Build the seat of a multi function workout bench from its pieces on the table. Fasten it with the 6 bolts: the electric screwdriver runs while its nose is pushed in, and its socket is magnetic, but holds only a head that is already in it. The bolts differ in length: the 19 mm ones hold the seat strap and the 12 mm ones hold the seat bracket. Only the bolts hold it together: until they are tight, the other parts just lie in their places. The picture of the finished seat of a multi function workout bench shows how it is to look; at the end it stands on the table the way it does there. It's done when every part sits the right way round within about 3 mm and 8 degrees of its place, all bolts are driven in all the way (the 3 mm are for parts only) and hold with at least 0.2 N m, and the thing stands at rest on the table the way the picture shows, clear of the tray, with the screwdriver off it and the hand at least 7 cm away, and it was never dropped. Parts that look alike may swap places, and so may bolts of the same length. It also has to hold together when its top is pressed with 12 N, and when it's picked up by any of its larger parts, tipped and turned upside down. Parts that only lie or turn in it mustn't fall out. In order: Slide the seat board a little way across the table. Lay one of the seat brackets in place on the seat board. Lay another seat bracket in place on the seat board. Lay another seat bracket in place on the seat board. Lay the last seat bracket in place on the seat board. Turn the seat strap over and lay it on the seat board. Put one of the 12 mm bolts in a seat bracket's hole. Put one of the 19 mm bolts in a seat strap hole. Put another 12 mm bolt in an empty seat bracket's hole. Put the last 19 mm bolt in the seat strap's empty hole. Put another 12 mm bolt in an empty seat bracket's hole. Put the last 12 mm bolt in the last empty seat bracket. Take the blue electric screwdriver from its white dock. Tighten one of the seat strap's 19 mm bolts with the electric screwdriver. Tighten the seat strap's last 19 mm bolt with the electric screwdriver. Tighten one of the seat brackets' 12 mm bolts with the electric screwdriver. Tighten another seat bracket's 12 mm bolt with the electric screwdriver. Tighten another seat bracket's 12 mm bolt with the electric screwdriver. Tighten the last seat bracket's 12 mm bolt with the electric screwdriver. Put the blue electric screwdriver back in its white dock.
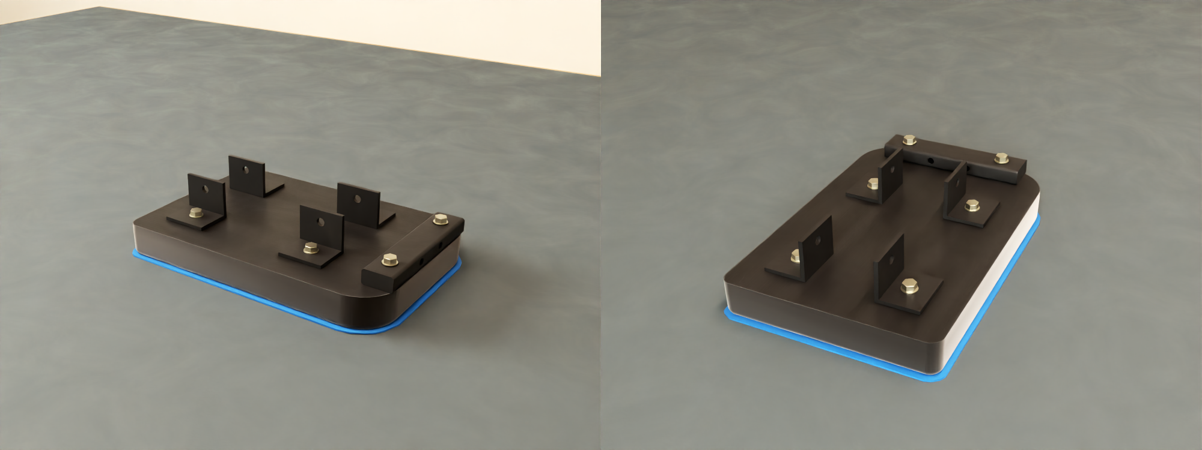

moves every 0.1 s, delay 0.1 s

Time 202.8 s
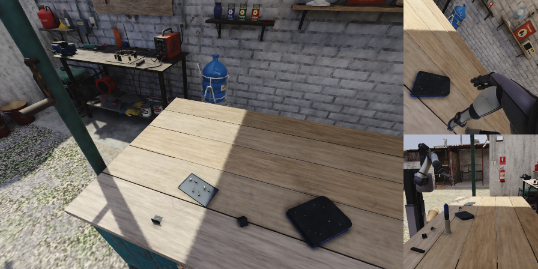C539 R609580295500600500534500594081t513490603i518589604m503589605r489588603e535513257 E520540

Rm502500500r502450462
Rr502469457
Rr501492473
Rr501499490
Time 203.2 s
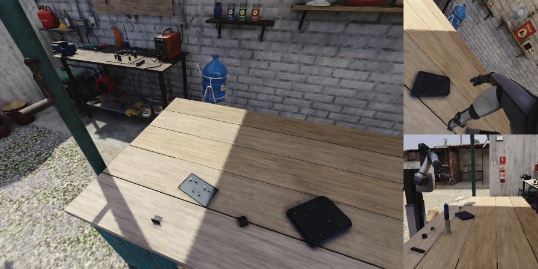C539 R609580295500600500534500594081t513490603i520589604m505589605r491534561e535513257 E520540

Rr500500495
hold
hold
hold
hold
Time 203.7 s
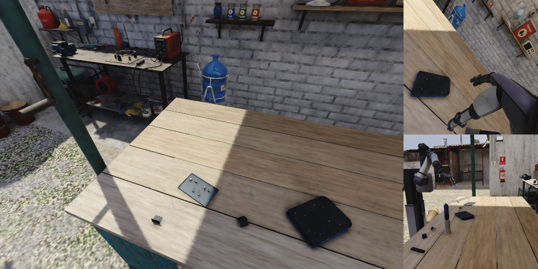C539 R609580295500600500534500594081t513489603i520589604m505589605r491534556e535513257 E520540

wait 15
Re504495491
Re510488477
Re517482464
Re521482458
Re523484457
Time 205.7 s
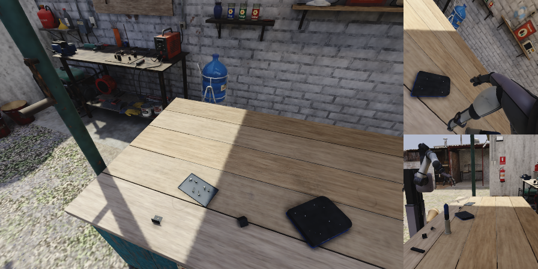C539 R609580294500600500534500594081t513489603i520589604m505589605r491534556e537510251 E520540

R499501502500501500500t500505501i500492501m500495500e521490464
R498509509501504501500t500512501i500485501m500488500
R497520517503508501500t500512501i500487500m500488500
R497533528504514502500t500512500i500489500m500488500
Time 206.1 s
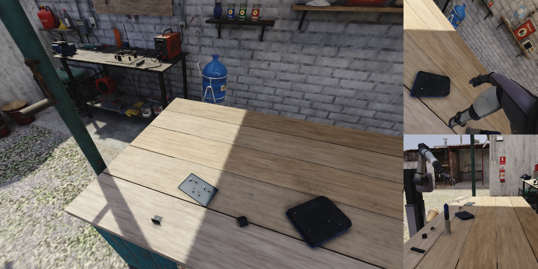C539 R609582296500600501536500593069t513498605i520577606m505581605r491534556e545507241 E520540

R497542536506518503500t500512500i500488500m500488500
R499546541506520503500t500512500i500488500m500488500
R500546541507520503500t500512500i500488500m500488500
R501543537507519502500t500511500i500488500m500488500e549516505
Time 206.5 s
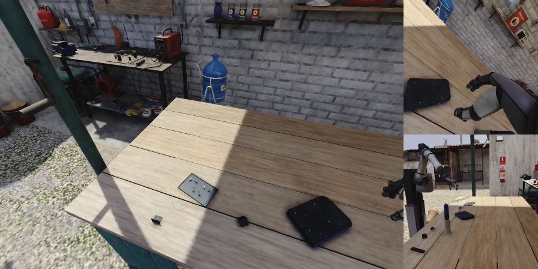C539 R608595307497600507553496585040t513512605i520563605m505566605r491534556e552510248 E520540

R501540532506517502500t500510500i500488500m500488500e573521484
R501538530505517501500t500510500i500494500m500489500e584531477
R502538532506518501500t500509500i500496500m500494500
R503539537508519500500t500504500m500496500
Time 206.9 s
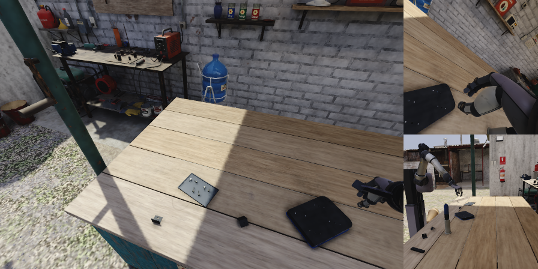C539 R609609318497599513569493572015t513524605i520551606m505552606r491534556e575519245 E520540

R502541541509521500500t500501499i500498499m500498499
R500543543509521499500t500502500i500499500m500499500
R499546542509521499500t500502500
R498547540508520499500
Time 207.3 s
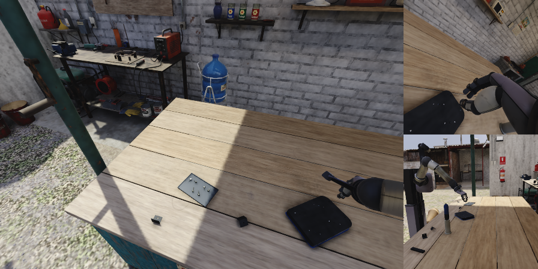C539 R609621330500598521582488556010t513527604i520549605m505550605r491534556e584531252 E520540

R497544537507518499500
R496539533506515498500
R496530527505512498500
R496523521504509498500
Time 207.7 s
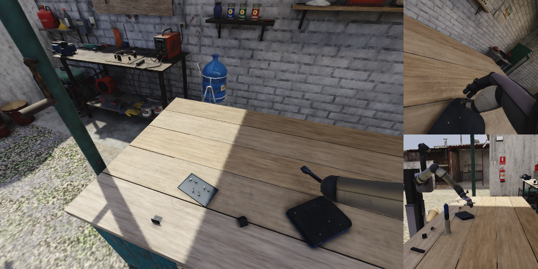C539 R609636343506596528592484536008t513529605i520549606m505550606r491534556e583546267 E520540

R497515516503507499500
R497511512502505499500
R497508509502504500500
R498506506
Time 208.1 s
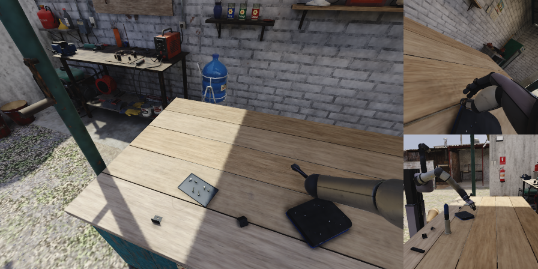C539 R608643350510594531595481526008t513529605i520549606m505550606r491534556e579555275 E520540

R498505503501502500500
R499503502
hold
hold
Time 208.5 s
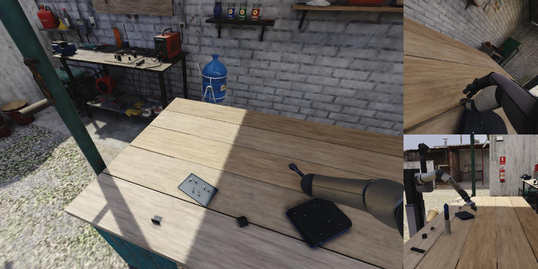C539 R608645351511594532595481524008t513529605i520549606m505550606r491534556e578557276 E520540

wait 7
E499500
E486507
E461521
E434535
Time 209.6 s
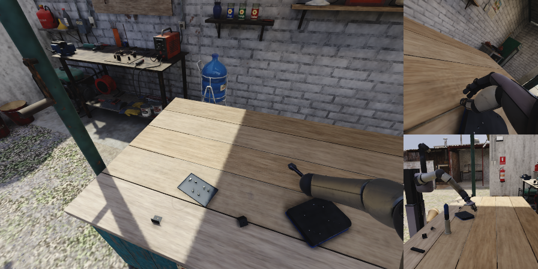C539 R608645351511594532595481524008t513529605i520549606m505550606r491534556e578557276 E519540

E422541
E434534
hold
hold
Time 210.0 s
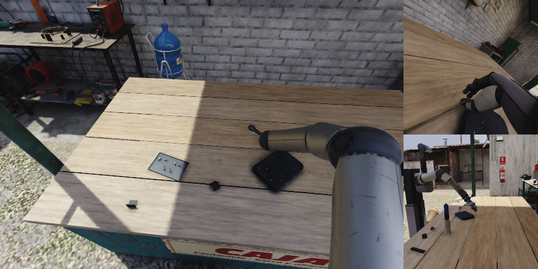C547 R579643371503594534587481545008t513529605i520549606m505550606r491534556e568556291 E504548

hold
hold
hold
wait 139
R499506499
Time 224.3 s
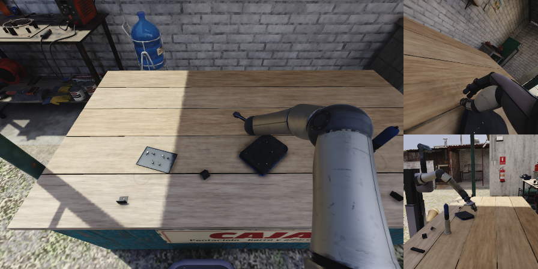C550 R564646379500594534583481553008t513529605i520549606m505550606r491534556e559558298 E500550

R500516499
R499525498
R499529498501501499500
R499524494
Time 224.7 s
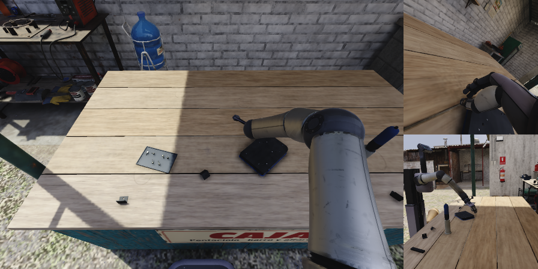C550 R564651379500594534583481553008t513529605i520549606m505550606r491534556e559561299 E500550

R499516490
R500506486e507500498
R501501483500500500500
R500499482
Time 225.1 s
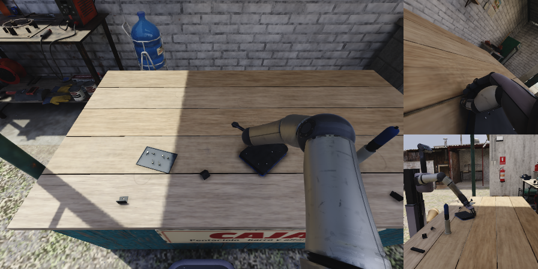C550 R564657375501594534583480552008t513529605i520549606m506550606r491534556e559565299 E500550

R500499481
R501499479m499497499
R502499477m498494498
R504499475m496489497
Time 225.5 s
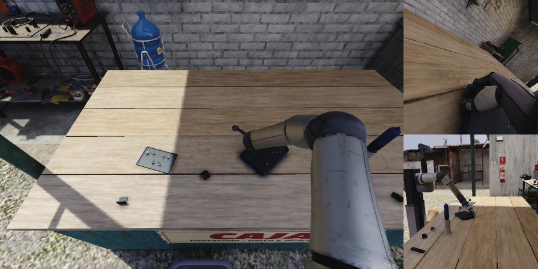C550 R564653371500594534581480555012t513529605i520549606m509559608r491534556e563559298 E500550

R504498474m495488496
R504498474m495486495
R503499475m495485494
R503499475m496484494
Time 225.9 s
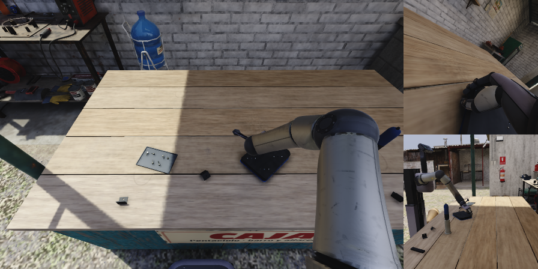C550 R564653366500594534581480555011t513529605i520549606m508556607r491534556e565556296 E500550

R503499475m497484494
R503499475m497484493
R503500475e511499495
R503500475m498485493
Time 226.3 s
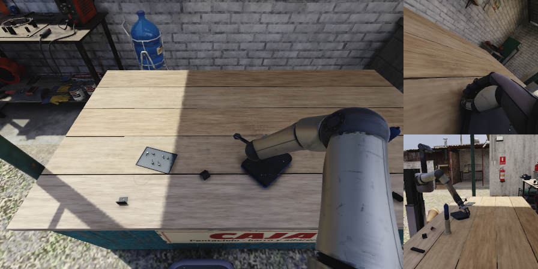C550 R563655364499594535580480556009t513529605i520549606m505551605r491534556e567556298 E500550

R503500476e516502493
R503500478
R502500482
R502500491
